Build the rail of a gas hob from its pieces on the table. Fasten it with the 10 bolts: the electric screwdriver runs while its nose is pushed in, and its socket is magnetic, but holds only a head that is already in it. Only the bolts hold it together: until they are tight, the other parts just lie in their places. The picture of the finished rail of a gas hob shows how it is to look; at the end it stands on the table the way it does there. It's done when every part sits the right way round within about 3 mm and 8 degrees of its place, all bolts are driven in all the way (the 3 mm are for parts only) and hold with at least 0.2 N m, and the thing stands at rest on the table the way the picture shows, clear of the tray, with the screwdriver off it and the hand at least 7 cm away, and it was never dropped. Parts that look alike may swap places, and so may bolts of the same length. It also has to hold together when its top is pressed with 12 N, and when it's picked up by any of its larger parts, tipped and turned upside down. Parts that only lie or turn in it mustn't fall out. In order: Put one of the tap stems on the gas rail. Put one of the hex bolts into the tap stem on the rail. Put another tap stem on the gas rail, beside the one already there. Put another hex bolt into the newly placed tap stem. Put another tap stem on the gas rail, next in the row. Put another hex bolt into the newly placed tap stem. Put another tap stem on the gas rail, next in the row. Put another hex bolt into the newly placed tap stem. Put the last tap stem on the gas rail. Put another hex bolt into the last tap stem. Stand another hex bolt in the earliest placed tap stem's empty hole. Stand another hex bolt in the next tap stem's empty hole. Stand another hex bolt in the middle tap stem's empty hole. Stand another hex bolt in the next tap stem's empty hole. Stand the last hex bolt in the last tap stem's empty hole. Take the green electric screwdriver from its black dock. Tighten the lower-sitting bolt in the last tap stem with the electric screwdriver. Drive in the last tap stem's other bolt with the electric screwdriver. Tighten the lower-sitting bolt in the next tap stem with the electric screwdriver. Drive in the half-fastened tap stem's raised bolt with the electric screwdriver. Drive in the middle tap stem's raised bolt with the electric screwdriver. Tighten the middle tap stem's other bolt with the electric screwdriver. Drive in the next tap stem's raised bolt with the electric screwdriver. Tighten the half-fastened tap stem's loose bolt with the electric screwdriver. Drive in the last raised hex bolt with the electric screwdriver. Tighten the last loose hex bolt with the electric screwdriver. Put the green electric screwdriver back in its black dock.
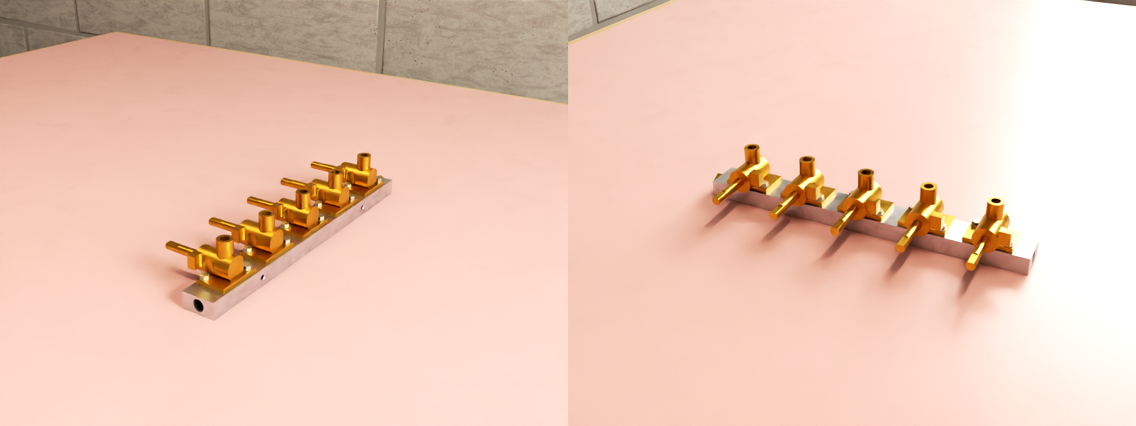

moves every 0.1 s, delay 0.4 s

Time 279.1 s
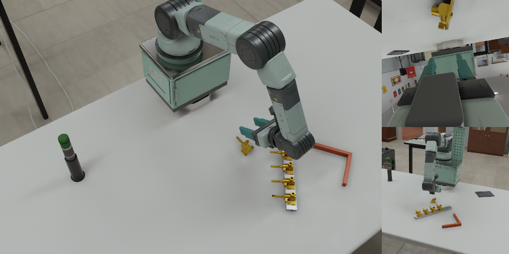C551 R551790483444551566424500435053e549692473

R508510501500470501500
R508512500500470501500
R506514498500470502500
R505516497500470502500
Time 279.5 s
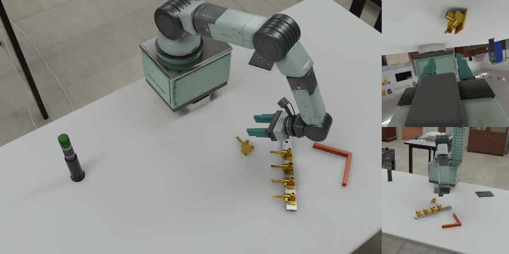C551 R554792484420549535460500408053e561695484

R504518495500469501500
R502518494499471501500
R500517494499476501500
R499515494500481501500
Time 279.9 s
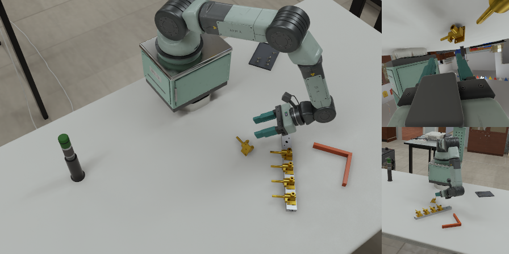C551 R557797484412547497503500400053e571698497

R499510495500486500500
R499507497500491500500
hold
R499501500500499500500
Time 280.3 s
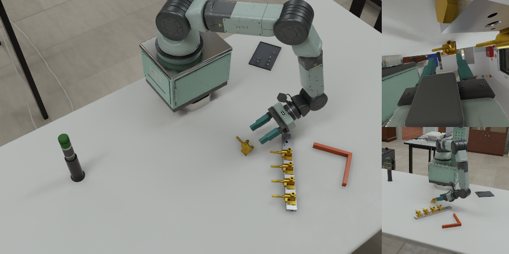C551 R558805482420545461544500410053e577702508

hold
hold
hold
hold
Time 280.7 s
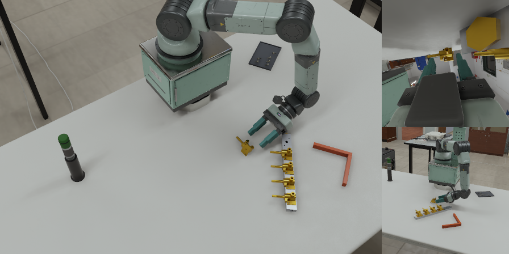C551 R558808480426544450556500417053e579704512

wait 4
R498502498500500500494
R493504495500499500500
R490506493
R490505493
R491505494
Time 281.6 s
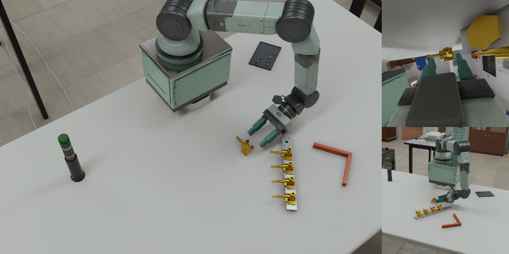C551 R557808480426544449557500417053e578703512

R493504495
R495503497
R497502498
hold
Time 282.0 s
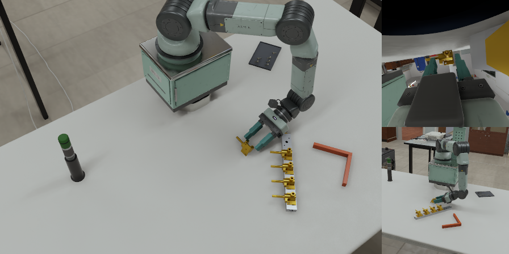C551 R554810478426544449557500418047e578705511

hold
R500500500500500500460
R500500500500500500460
R500500500500500500460
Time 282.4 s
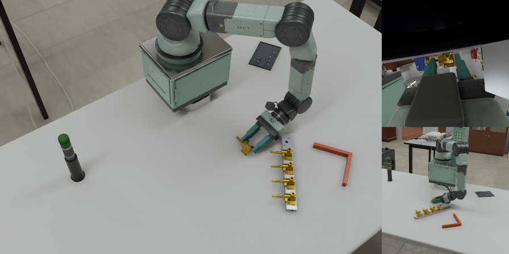C551 R552811476426544449557500418047e578705510

R500500500500500500490
R500500500500500500490
R500500500500500500490
hold
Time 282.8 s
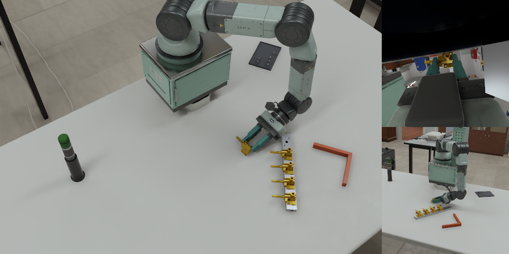C551 R552811476426544449557500418035e578706510

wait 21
R500498500
R500491500
R500485499501499499500
R500484499506497494500
R500487500513496488500
R500490499517494483500
R500492499519494480500
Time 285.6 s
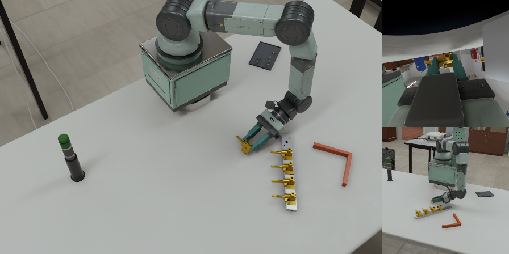C551 R552809476427545449557500418035e578704510

R498494499519495479500
R497495499519495479500
R497497499518496478500
R497498499518498477500
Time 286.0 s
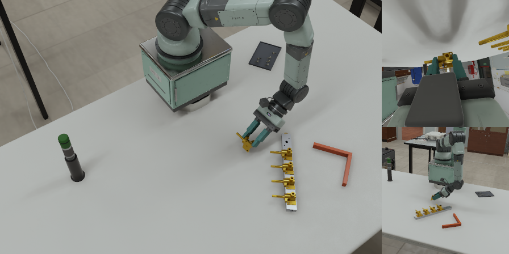C551 R552804476442568455564504423035e571687506

R497498498517499477500
R497498498517499477500
R496499498517501476500
R497501498516502475500e460499470
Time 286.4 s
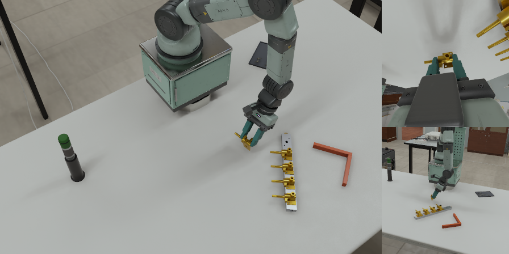C551 R551803475470592475570503429035e555670496

R498503499515503475500e466507471
R499505500516504476500
R501507500516504476500e462525462
R503509501515503477500
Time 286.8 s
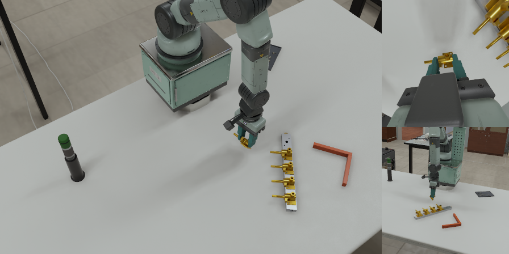C551 R549802475505600500570496428035e536663483

R503509501513503480500
R502509500509502485500
R501510500505501492500
R501510501
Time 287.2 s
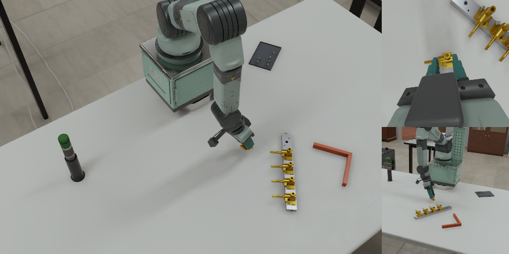C551 R549804475540589521564490424035e521669469

R501506500
hold
hold
hold
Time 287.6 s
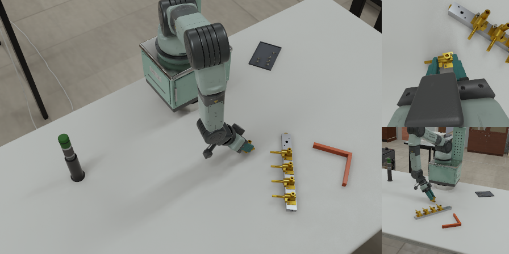C551 R550808475555578530560488421035e512681459

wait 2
R499501500
R499503500
R500503500
R500503500
R500503500
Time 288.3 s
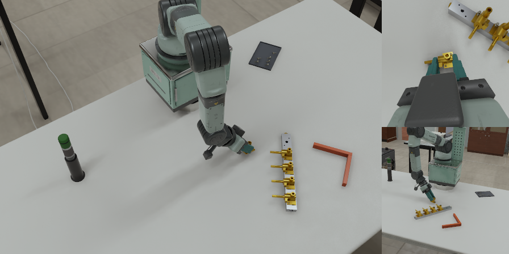C551 R550810475555578530560488421035e512682458

R500500500
hold
hold
hold
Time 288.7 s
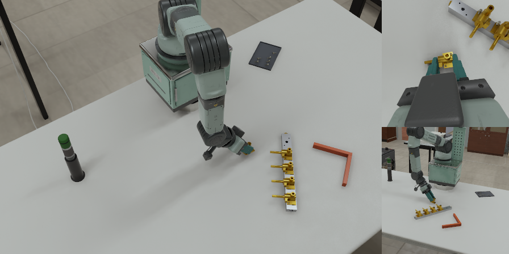C551 R550811475555578530560488421035e512683458

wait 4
R500500500500500500515
hold
hold
hold
R499499500
R498497499
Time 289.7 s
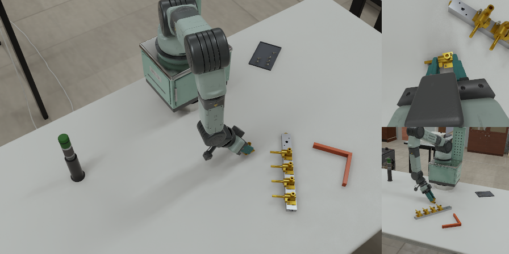C551 R550811475555578530560488421035e512683458

R496494498
R493490496
R492488495
R493490496501500500500
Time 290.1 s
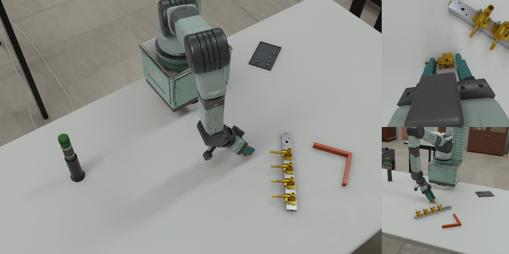C551 R550811475555578530560488421050e512683458

R495492498
R497496499
hold
hold
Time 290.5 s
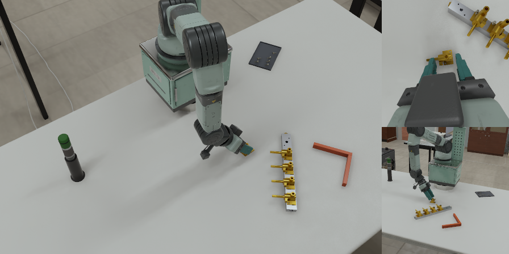C551 R548807474555578530560488421050e511679459

hold
hold
hold
hold
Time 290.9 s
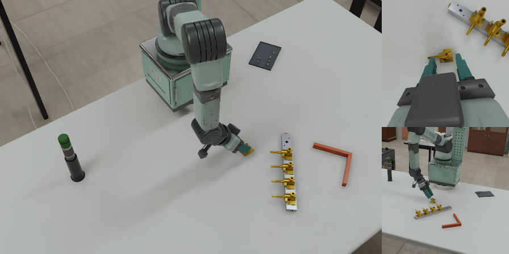C551 R546805473555578530560488421050e510678460

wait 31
R500497500499500501503
R500491499498501504500
R500487500496501509500
R501484502492502515500
R504484504489502520500
R507488507487501523500
R509493510485501525500
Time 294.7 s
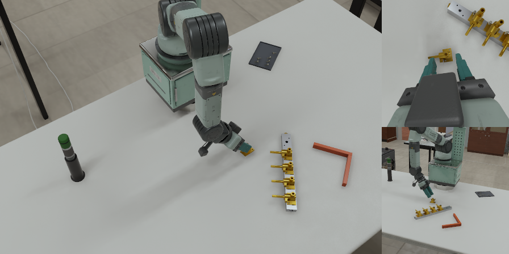C551 R546802473552581528560489420053e511675462

R511497511483501524500
R511500511482501523500e542495537
R512502511480502522500e545503536
R511506508479502521500
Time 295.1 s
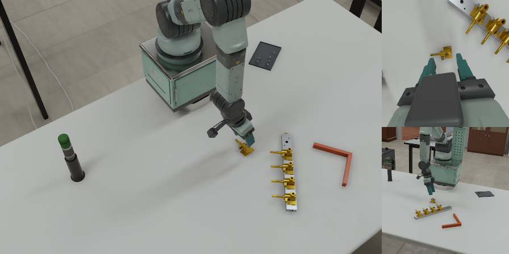C551 R548797475526596512560494421053e523661477

R509511506478503520500
R504515503480504517500
R500515499483505513500
R497513496488505509500
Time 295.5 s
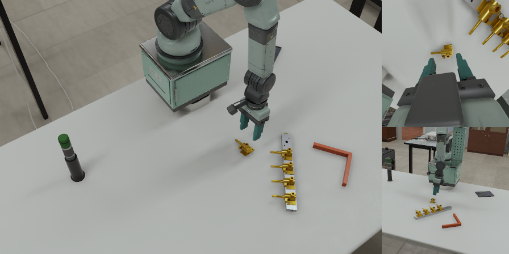C551 R553797480493598483561491421053e541658493

R497510496492504506500
R498506497495502504500
R499502499
hold
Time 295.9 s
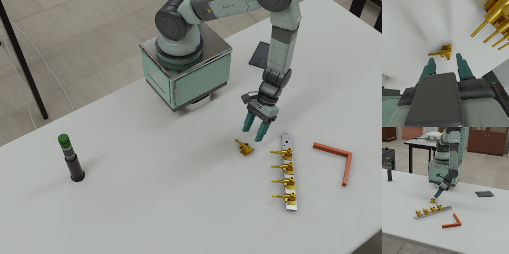C551 R554803480469586460558483421053e560670504

hold
hold
hold
hold
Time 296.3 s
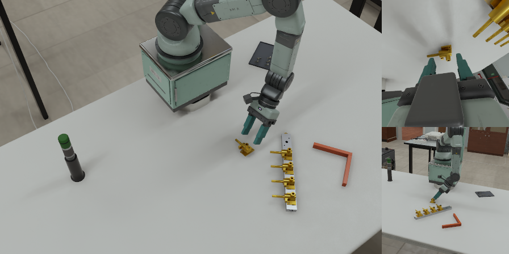C551 R553805479464582455557481420053e565675506

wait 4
R499502499500500500494
R497507496
R495511494
R495512494
R496510494
R497507495
R498505497
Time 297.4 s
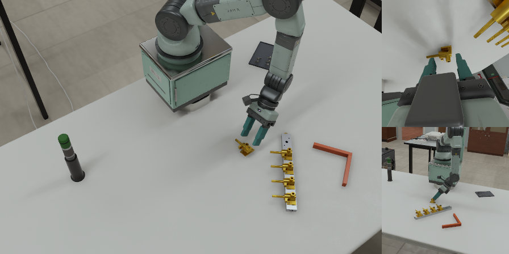C551 R552807478464582455557481420047e565676506

R498504499
hold
R500501500
R500500500500500500460
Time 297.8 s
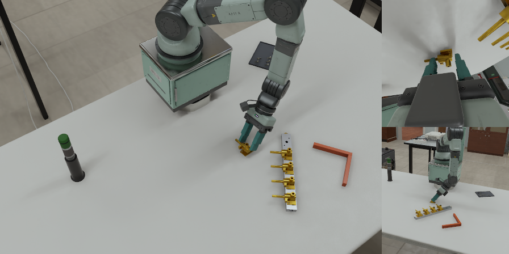C551 R551810476464582455557481420047e567680504

R500500500500500500460
R500500500500500500460
R500500500500500500464
hold
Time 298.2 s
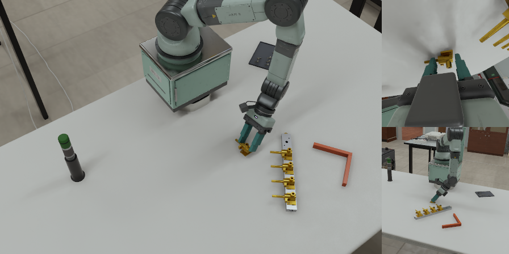C551 R550811476464582455557481420047e567681504

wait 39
R500497500
R500489500
R503480500500498500500
R512472501501491500500
R521471503501483501500
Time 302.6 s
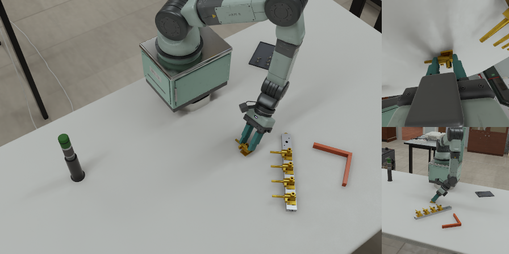C551 R550811476464582455557481420035e567681504

R531476505501476502500
R538485506501472504500
R543491507501470505500
R543496509501471506500
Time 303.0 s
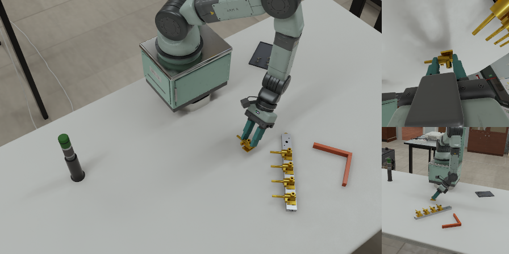C551 R552804476467583454562482423035e564674505

R542501508500472506500
R538509507499475507500
R527518506500480507500
R515522504500487506500
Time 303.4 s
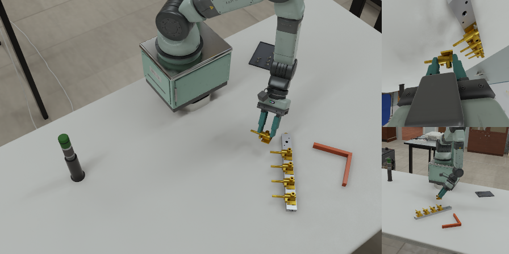C551 R568796479483582446587487453035e562668513

R506518501500494504500
R501512500
hold
R500501500
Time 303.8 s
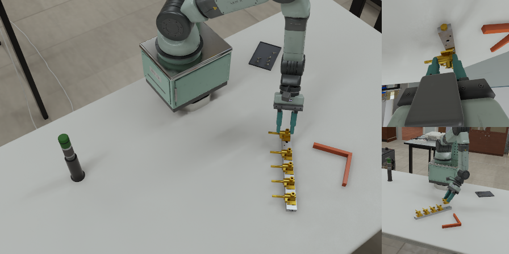C551 R583800482495581442599497487035e567673516

hold
hold
hold
hold
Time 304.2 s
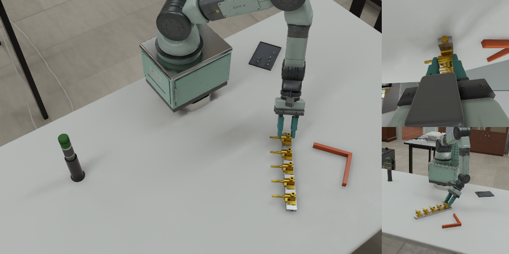C551 R585806482495581442600501493035e571678516

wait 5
R500500500
R500502500
R500504500
hold
R501501501
hold
R500501500
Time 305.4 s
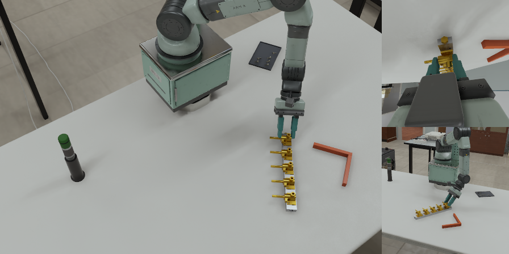C551 R585806482495581442600501493035e571679516

R500502500
hold
R500501500
R500501500
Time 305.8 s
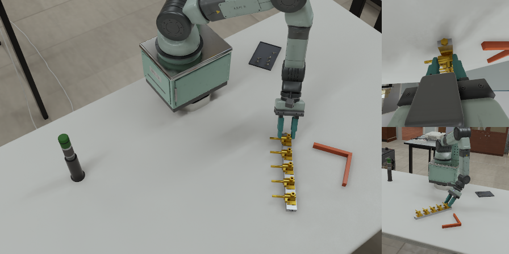C551 R585807482495581442600501493035e571680516

R500502500
hold
R500500500
hold
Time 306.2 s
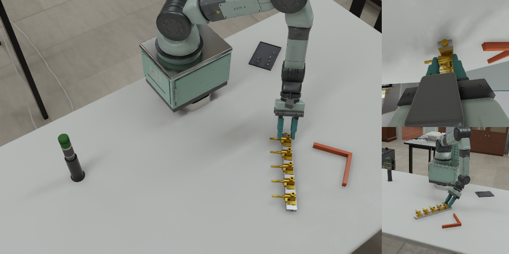C551 R585808482495581441600501493035e572680516

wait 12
R500500500500500500514
R500500500500500500512
hold
hold
hold
hold
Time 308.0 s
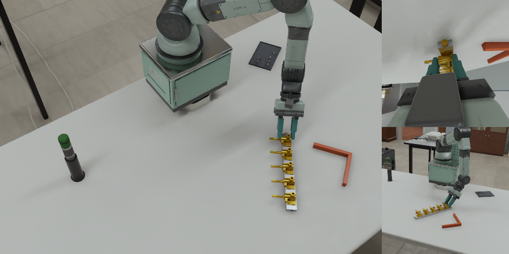C551 R585808482495581441600500493035e572680516

R500499501
R501496502
R501492505
R501489508
R501489509
R501490508
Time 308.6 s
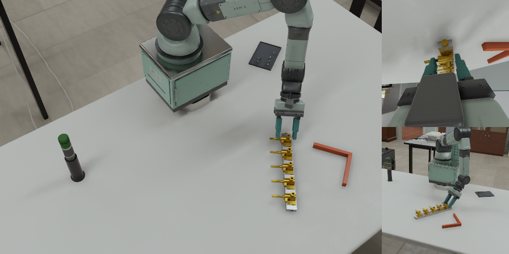C551 R585808482495581441600501493047e572680516

R500493505
hold
R500499500
hold
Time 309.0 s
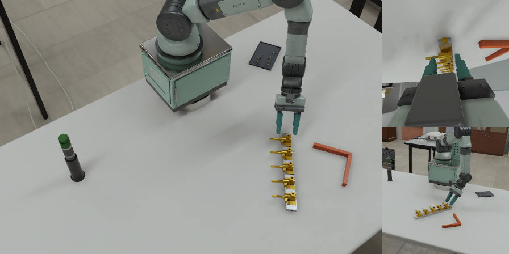C551 R585804485495581442600500493047e570676518

hold
hold
hold
hold
hold
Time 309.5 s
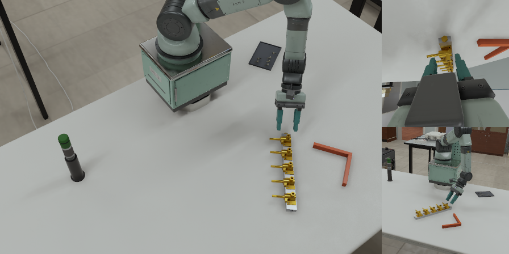C551 R585802487495581441600501493047e569675519

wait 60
R500497502500501501491
R501490504500502502500
R503484511499504504500
R506482522497507509500
R508484534496510513500
R509487542495513516500
R508491546493515518500
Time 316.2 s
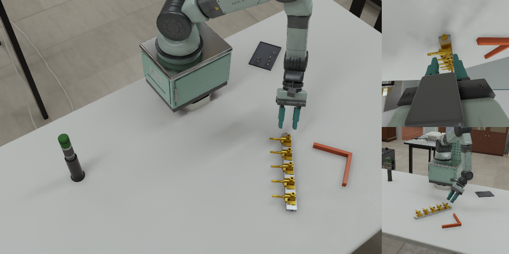C551 R586799488492581441600502490038e569673519

R507493549491516519500
R505494548490515518500
R505495550488516517500
R504497551487517515500
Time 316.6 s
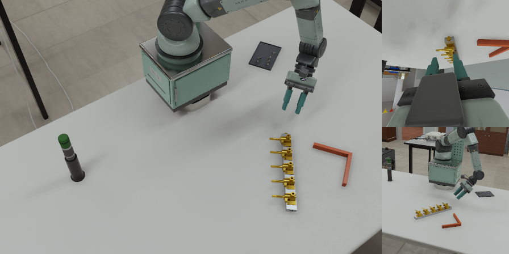C551 R589792503467573439594520474038e571675525

R502499551486517512500
R499500553486517508500
R497503554485517503500
R496506554486517498500
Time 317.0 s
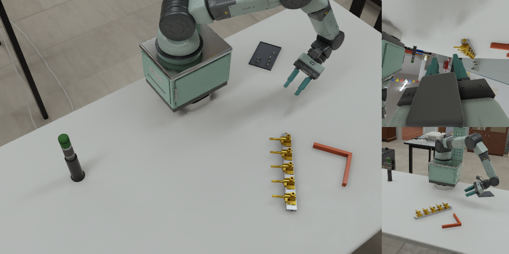C551 R591790524437551441578537449038e580693538

R493509555487518494500
R491510553489518491500
R489513554490518489500
R489515553492518487500
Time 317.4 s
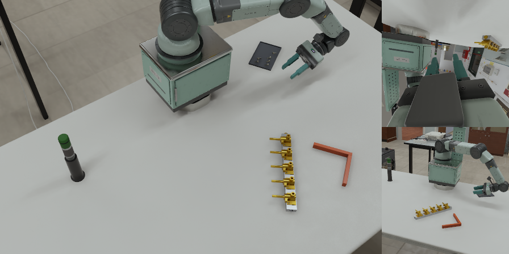C551 R591790547420534451559530425038e583712552

R489518552494517486500
R490520546496515487500
R492520536498512489500
R494518524499508492500
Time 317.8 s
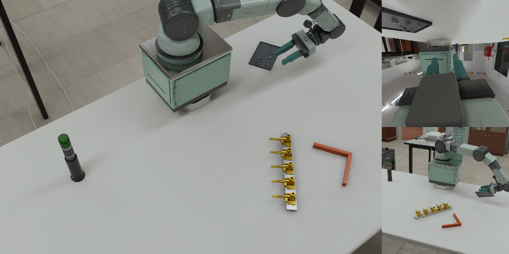C551 R586794571414539467540511409038e582719561

R497515513500505495500
R499511505500503497500
hold
hold
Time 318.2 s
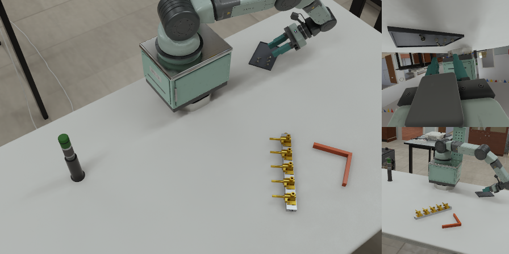C551 R582802589417553482522501402038e580717567

R500500500
hold
hold
hold
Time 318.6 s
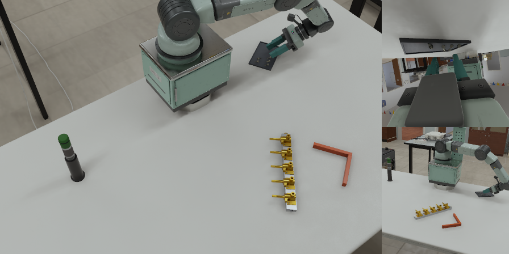C551 R582806591418556485518500402038e580718568

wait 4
R500501500500500500476
R500502500
R500504500
R500506499500499500500
R500506499
R501506500500499500500
R501506500
